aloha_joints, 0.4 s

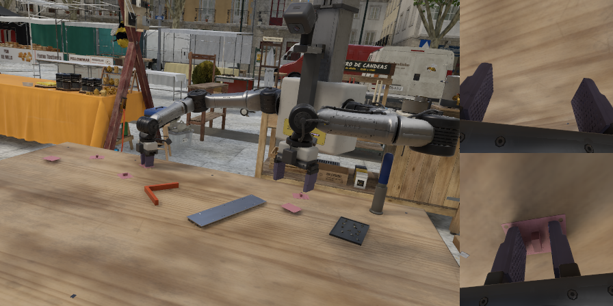R joints 75 67 -91 81 -94 74 -164, 520 -512 14, 0 0 -100, 0 100 0, 28. L joints 98 54 -95 108 95 -90 57, 500 270 195, 1 0 -100, -5 100 0, 88. Torso joints 230. Base. Camera 1205 756 501, -66 -70 -28, -74 66 9
[1.719, 0.936, -1.650, 1.889, 1.663, -1.578, 0.997, 0.94, 1.301, 1.162, -1.592, 1.422, -1.636, 1.293, -2.870, 0.30, 0.230, 0.000, 0.000, 0.000]

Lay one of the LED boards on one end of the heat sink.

[1.719, 0.936, -1.650, 1.889, 1.663, -1.578, 0.996, 0.94, 1.302, 1.162, -1.592, 1.422, -1.636, 1.293, -2.870, 0.00, 0.230, 0.000, 0.000, 0.000]
